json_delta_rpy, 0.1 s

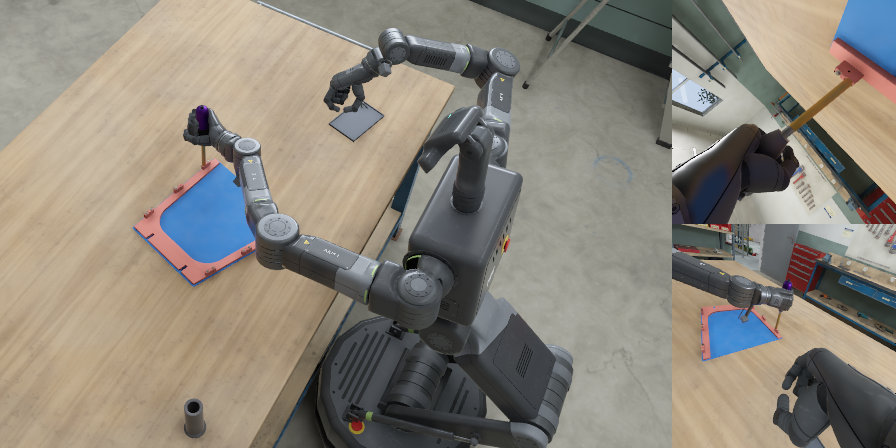R 450 -277 192, -12 33 -94, 94 35 0, 0, tips 17 36 106, 19 58 108, 7 44 74, -10 40 66, -21 39 60. L 794 -34 156, 93 36 -9, -34 93 14, 0, tips 36 -63 103, 20 -35 71, 6 -34 71, -9 -30 67, -21 -29 65. Base. Camera 1 1078 1631, 17 -57 -80, -89 -43 12

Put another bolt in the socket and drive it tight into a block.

{"right": {"grip": 0.01}, "left": {"position": {"x": 0.5, "y": 0.2, "z": 0.1}, "rotation": {"roll": 0.3, "pitch": 0.0, "yaw": 0.3}}}
